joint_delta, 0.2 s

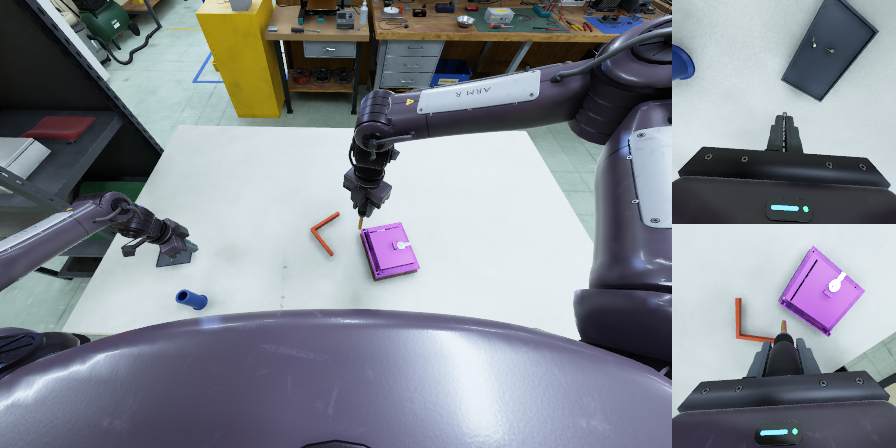R joints 105 20 -119 98 -65 11 26, 471 -73 235, -1 -1 -100, -63 -77 1, 34. L joints 38 71 -65 74 -56 0 30, 428 485 60, 9 -12 -99, 84 54 1, 2. Torso joints 824. Base. Head 0 60. Camera 123 3 758, 50 0 -87, 0 -100 0

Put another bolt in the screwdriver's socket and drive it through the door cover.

R526482488523517515312466 L467527493585579533378499 E500500
